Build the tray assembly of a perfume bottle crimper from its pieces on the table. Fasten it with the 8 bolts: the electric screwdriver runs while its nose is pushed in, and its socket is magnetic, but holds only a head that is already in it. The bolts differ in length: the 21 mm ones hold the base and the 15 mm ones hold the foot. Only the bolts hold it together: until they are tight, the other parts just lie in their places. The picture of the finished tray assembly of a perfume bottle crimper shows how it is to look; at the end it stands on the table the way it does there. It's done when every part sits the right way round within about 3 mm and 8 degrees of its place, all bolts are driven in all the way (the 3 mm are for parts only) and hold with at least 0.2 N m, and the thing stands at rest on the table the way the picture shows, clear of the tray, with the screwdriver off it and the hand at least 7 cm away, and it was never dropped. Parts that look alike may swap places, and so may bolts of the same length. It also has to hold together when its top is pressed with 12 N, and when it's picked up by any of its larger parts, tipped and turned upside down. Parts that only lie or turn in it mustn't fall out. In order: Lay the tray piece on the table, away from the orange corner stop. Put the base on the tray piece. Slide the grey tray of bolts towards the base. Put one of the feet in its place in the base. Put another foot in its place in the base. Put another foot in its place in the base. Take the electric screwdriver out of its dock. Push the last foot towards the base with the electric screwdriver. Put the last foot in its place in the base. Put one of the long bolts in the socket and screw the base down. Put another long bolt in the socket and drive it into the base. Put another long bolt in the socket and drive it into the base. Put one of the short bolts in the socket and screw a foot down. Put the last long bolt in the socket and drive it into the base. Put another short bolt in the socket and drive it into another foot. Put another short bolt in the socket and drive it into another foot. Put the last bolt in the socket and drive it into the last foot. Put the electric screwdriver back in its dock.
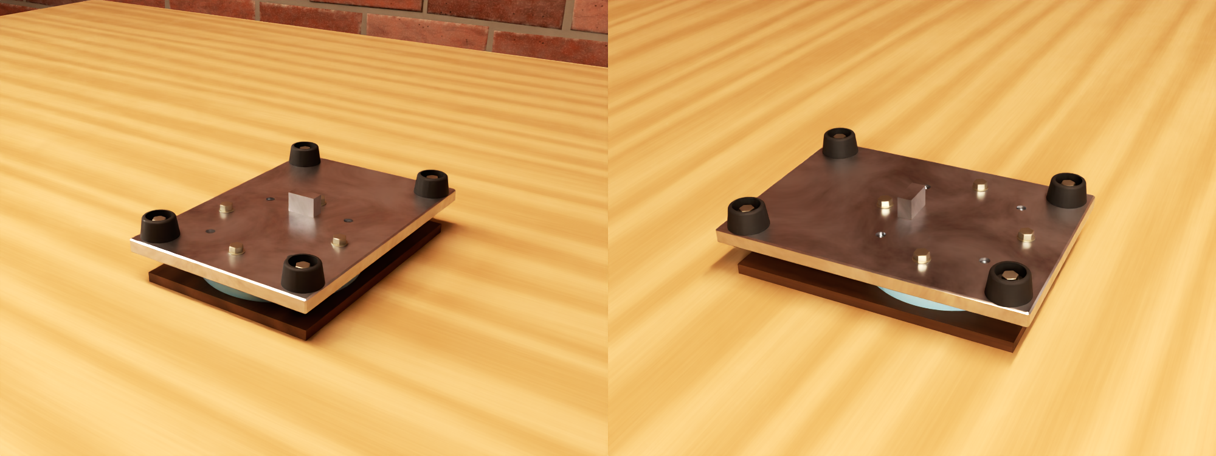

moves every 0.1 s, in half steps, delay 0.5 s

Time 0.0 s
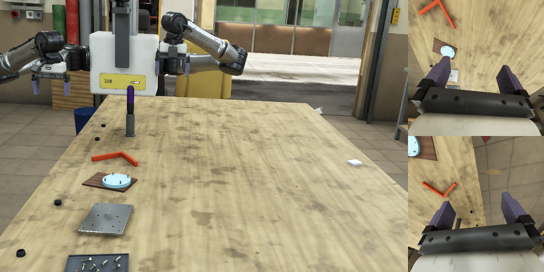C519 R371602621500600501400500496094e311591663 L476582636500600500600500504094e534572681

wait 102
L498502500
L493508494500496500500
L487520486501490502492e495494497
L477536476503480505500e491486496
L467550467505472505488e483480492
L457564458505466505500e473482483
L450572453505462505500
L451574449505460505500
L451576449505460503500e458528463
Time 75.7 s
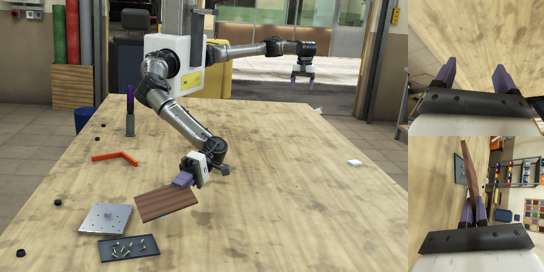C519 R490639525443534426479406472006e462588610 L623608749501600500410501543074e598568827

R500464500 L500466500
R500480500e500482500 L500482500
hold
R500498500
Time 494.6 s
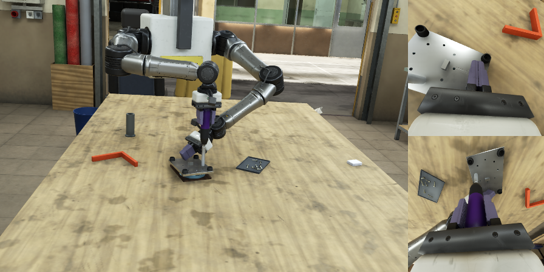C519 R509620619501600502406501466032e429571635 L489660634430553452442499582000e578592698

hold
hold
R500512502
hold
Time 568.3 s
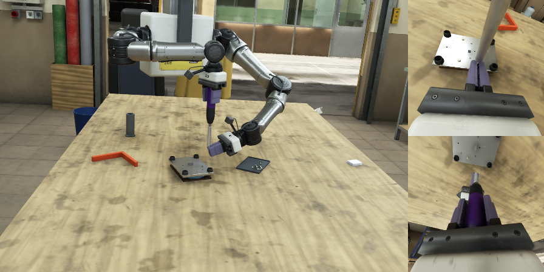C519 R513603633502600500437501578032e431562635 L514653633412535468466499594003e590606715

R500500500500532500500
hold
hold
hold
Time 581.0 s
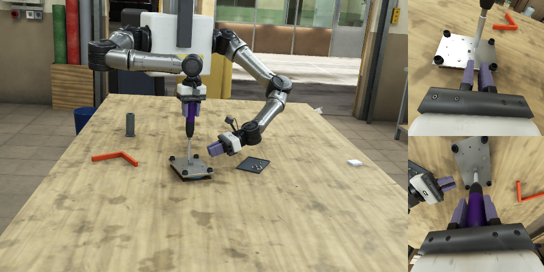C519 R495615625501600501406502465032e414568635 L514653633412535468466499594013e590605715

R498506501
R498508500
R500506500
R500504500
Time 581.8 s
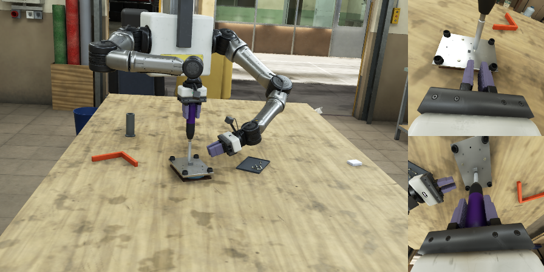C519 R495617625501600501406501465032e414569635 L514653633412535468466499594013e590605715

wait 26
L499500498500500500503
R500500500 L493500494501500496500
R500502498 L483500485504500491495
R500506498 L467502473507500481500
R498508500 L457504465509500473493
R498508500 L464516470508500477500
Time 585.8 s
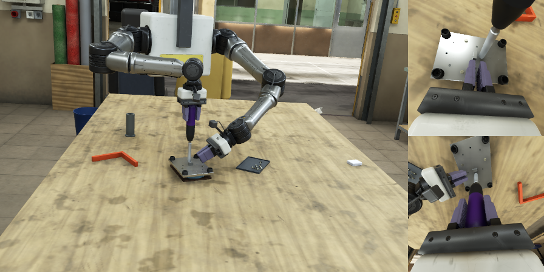C519 R495618625501600501406501465032e415570635 L505659626420553471466499594002e580598702

hold
hold
hold
hold
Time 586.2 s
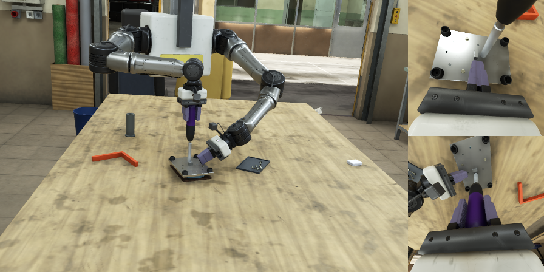C519 R496619625501600502406502465032e415570635 L505659625420553471466499594000e580598702

R500512502
hold
hold
R498512501
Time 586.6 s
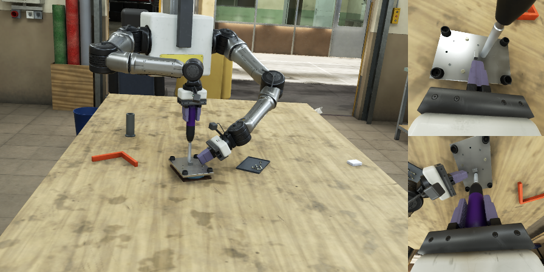C519 R495619625501600502406502465032e414570635 L505659625420553471466499594000e580598702

hold
hold
R500512502
hold
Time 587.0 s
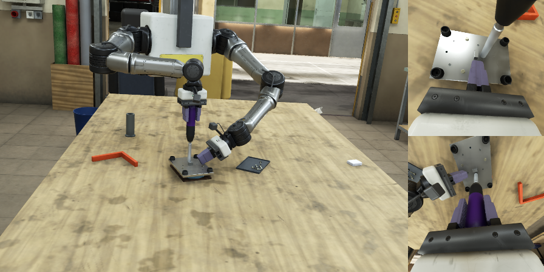C519 R496619625501600502406501465032e415570635 L505659625420553471466499594000e580598702

R498512501
hold
R498514501
hold
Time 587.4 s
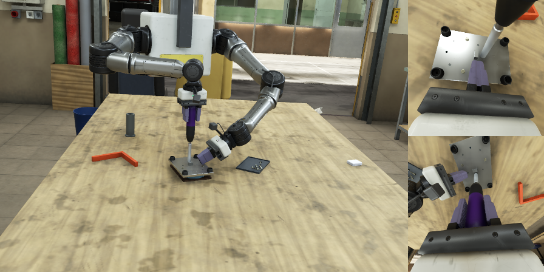C519 R496619625501600502406501465032e415570635 L505659625420553471466499594000e580598702

hold
hold
hold
hold
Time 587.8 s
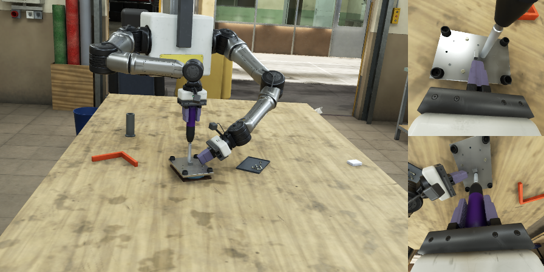C519 R496619625501600502406501465032e415570635 L505659625420553471466499594000e580598702

hold
hold
hold
hold
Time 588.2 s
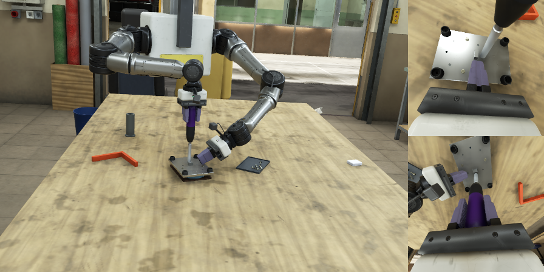C519 R496620625501600502406501465032e415571635 L505659625420553471466499594000e580598702

hold
hold
hold
hold
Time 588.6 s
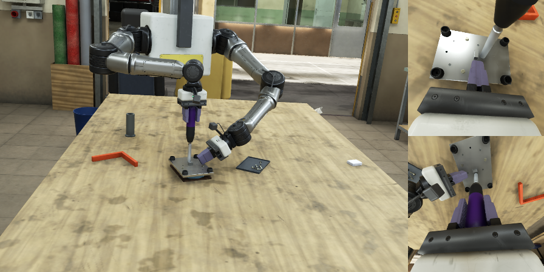C519 R496620625501600502406501465032e415571635 L505659625420553471466499594000e580598702

hold
hold
hold
hold
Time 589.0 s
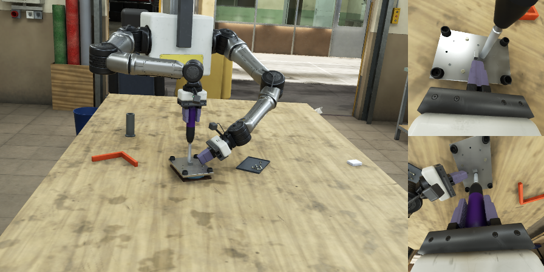C519 R496620625501600502406501465032e415571635 L505659625420553471466499594000e580598702

hold
hold
R500510502
hold
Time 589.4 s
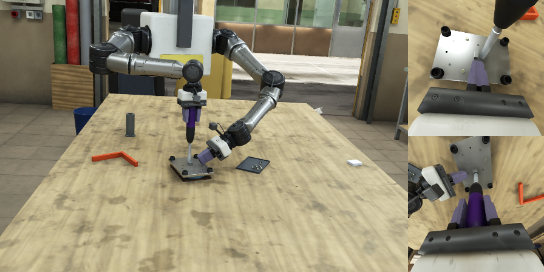C519 R496620625501600502406501465032e415571635 L505659625420553471466499594000e580598702

hold
hold
hold
hold
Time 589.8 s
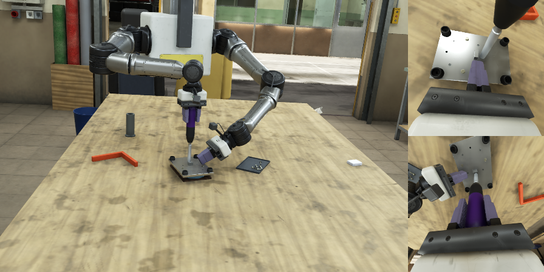C519 R496620625501600502406501465032e415571635 L505659625420553471466499594000e580598702

hold
hold
hold
hold
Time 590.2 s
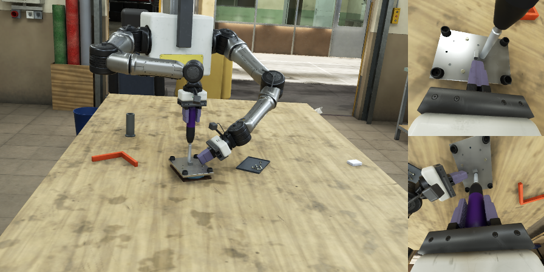C519 R496620625501600502406501465032e415571635 L505659625420553471466499594000e580598702

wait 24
R498508501
R498504501
R498498501
R498496501
R498496500
R498496500
R500492500
R500486500
R500476500
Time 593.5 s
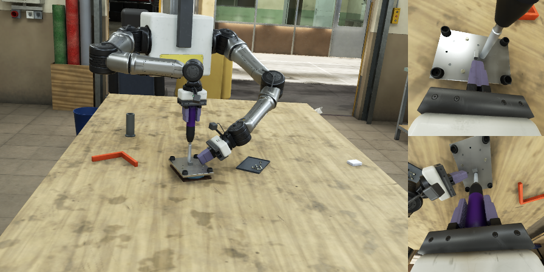C519 R496619625501600501406501465032e414570635 L505659625420553471466499594000e580598702

R500464500
R500454500
R500456500 L500502502
R500470500 L501494502
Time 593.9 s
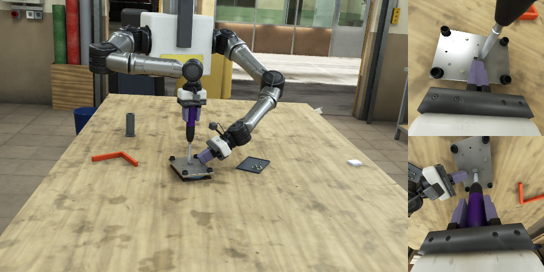C519 R495618625501600501406501465032e414570635 L505659625420553471466499594000e580598702

R500484502 L501480502
L502468500
L500470498
L502480499500500500507
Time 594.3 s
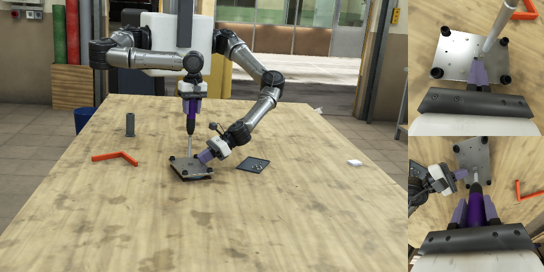C519 R495610625501600501406501465032e414566635 L505659625420553471466499594000e580598702

L507492504495506495500
L519498507486514488510
L536502511478524480500
L551506517470534472508
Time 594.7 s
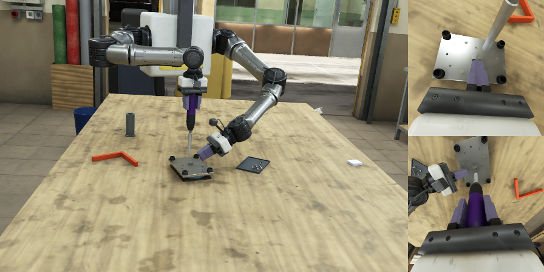C519 R495608625501600501406501465032e414565635 L505654625420553471465499594000e582594702

L557508520465540467500e525470508
L559508521465540465500
L559508521467542465500
L559508519468542463500
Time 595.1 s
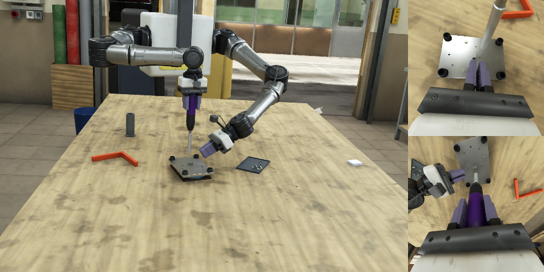C519 R495608625501600501406501465032e414565635 L509653627422557474475510596010e584591702

L559508519468542463500
L559506519470542464500
L559508519472542462500
L559508519473544460500
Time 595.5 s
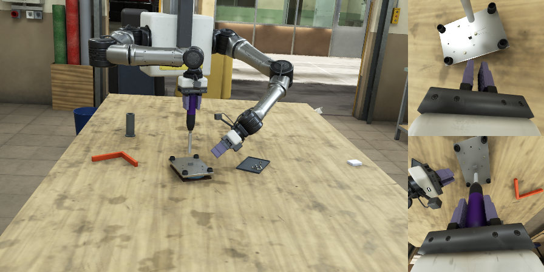C519 R495608625501600501406501465032e414565635 L522655632431570480510536593013e590585705

L562506517475544461500
L563506520477542461500e515458508
L564506518477542459500
L562506515478544457500
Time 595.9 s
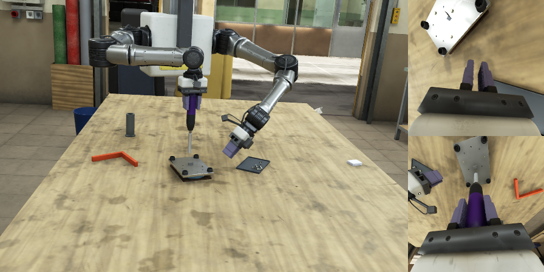C519 R495608625501600501406501465032e414565635 L535657636446582482548548574013e595579707

L564508518480542456500e514472512
L566506518482542456500e518484519
L566506518484542455500e522498526
L562504517486538457500e522506528
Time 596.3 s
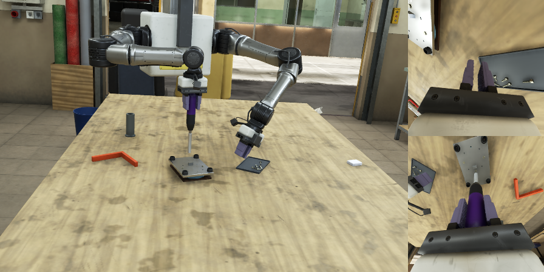C519 R495608625501600501406501465032e414564635 L548658640465592480580540544013e598571709

L542510513489528468500e518514521
L523516506494514482500
L508514502e503518505
L502500499499500498500
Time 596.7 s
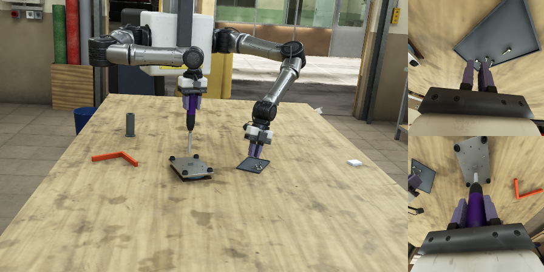C519 R495608625501600501406501465032e414564635 L562659643489596474598515511013e602567713

hold
hold
hold
hold
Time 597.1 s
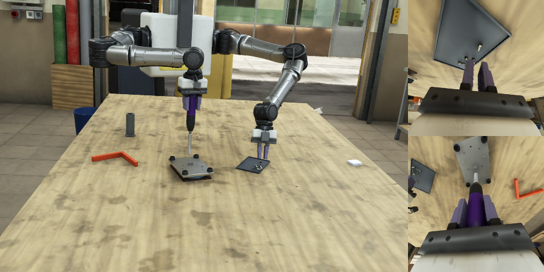C519 R495608625501600501406501465032e414565635 L568662645500595470600500498013e604570716

hold
hold
hold
hold
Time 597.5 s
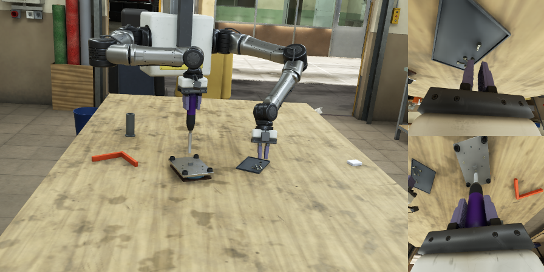C519 R495608625501600501406501465032e414565635 L568662645500595469600499498013e604570716

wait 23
L500502500
L500508502498500501500
L499514504494500500500
L500522508492500500500
L500528510490498500500
L499524506
L499518504
L500508498
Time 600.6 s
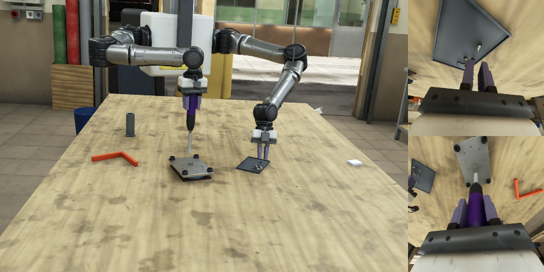C519 R495608625501600501406501465032e414565635 L568663645500595468600500498013e605572717

hold
hold
hold
L500504500500500500495
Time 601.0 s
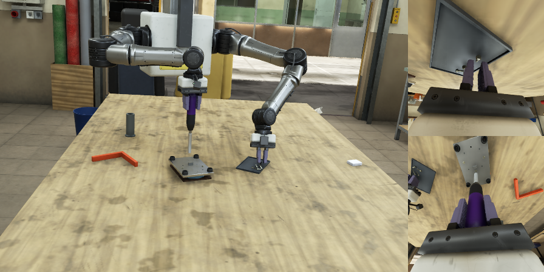C519 R495608625501600501406501465032e414565635 L568668647500593463600499499013e605576718

hold
L500504500498500500495
hold
L502504500500500500500
L504504499500500500497
hold
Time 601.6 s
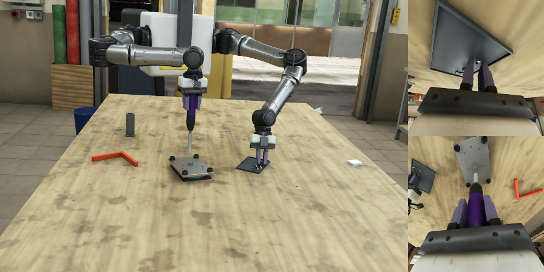C519 R495608625501600501406501465032e414565635 L568668647500593463600499499013e605576718

hold
hold
L500504500500500500497
hold
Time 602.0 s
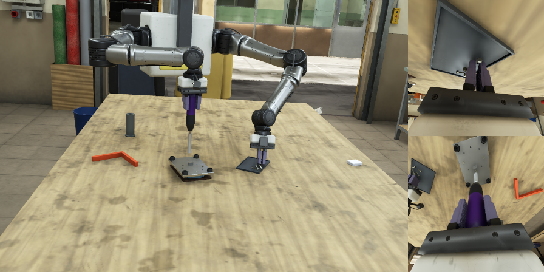C519 R495608625501600501406501465032e414565635 L568668647500593463600500499003e605576719

hold
hold
hold
hold
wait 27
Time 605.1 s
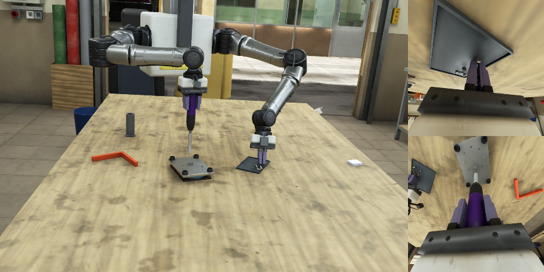C519 R495608625501600501406501465032e414565635 L568668647500593462600500499003e605576719

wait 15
R501496496 L500500500
R502490490 L500490500
R505480481 L500474500
R512468462 L497446497501498502500
R516460444 L488432489504488507500
R519452431 L466444473509468521500
R519452424 L446466460515450532500
R522458427 L435480455517442539500
R528468445 L435484455517442541500e466516461
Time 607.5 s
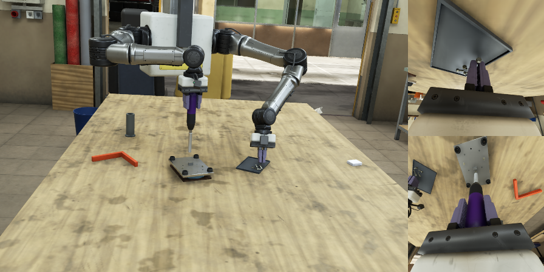C519 R496606622501600501406501465032e416563634 L568665647500593463600500499003e606572720

R542488480 L439486456519444542500
R549502508 L439486454519446542500
R541506516 L437490455520446544500
R524502510 L434492457522446545500
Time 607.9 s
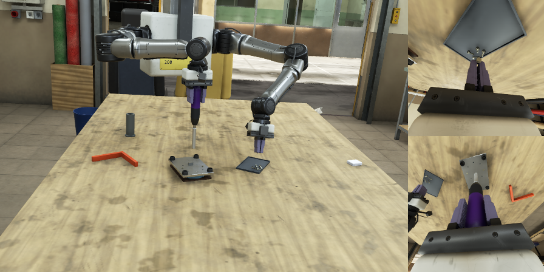C519 R500597608501600501406501465032e425558634 L560654641493595469595516526003e603571714

R510500502 L434498457523448547500
L437502455525452547500
L439508456525454549500
L439508456527454550500
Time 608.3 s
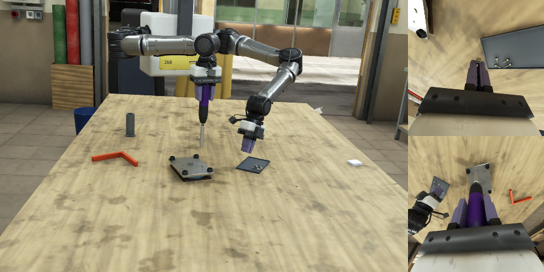C519 R509595604501600501406501465032e434557635 L546651632475594476568535565003e595576707

L441508456527454550500
L443508457529456550500
L444508459529460550500
L449506463526464546500
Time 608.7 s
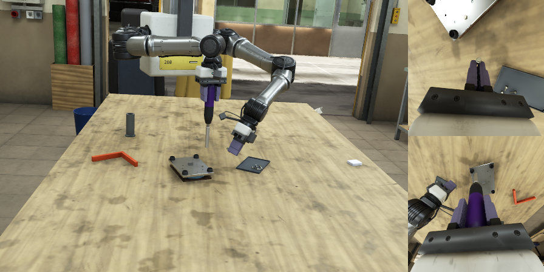C519 R511595605501600501406501465032e435558635 L533651622452585479526536590003e586586702

L462504472520474536500
L478502482511484521500
L490502491506492510500
hold
